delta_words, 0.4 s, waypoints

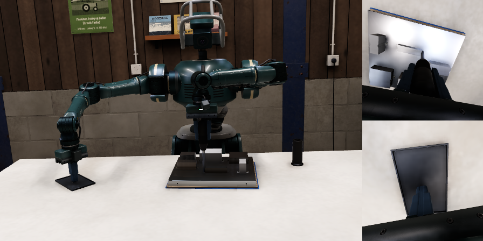R -432 498 1340, 1 100 0, 66 0 75, 0. L 63 355 1326, 0 100 0, -99 0 13, 33. Base. Camera 1279, -1 21 98, 100 5 0

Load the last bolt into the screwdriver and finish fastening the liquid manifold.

R right 1 up 9 ccw 6 open 8 L down 4 tipaway 0 close 17 B500500500
